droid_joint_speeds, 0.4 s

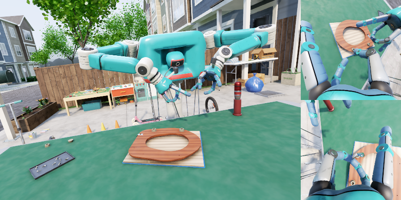R joints 67 58 -78 113 -81 42 -62, 406 -97 184, 0 63 -77, 51 -67 -55, 0, tips 0 -5 111, 85 0 118, 0 5 111, -75 0 122. L joints 75 51 -85 121 -132 34 23, 426 25 214, 33 -67 -67, 0 -71 71, 23, tips 0 18 123, 96 0 108, 0 -18 123, -96 0 109. Torso joints 487. Base. Camera 1107 -313 382, -96 12 -25, 15 98 -12

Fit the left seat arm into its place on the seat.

[0.00, -0.47, -0.02, -0.29, -0.15, -0.19, 0.29, 1.00, 0.000, 0.000, 0.000, 0.000, 0.000, 0.000, 0.000, 0.000, 0.000, 0.000, 0.000, 0.000, -0.03, -0.07, 0.00, -0.08, -0.03, 0.00, -0.01, 0.81, 0.000, 0.000, 0.000, 0.000, 0.000, 0.000, 0.000, 0.000, 0.000, 0.000, 0.000, 0.000, 0.004, 0.000, 0.000, 0.000]
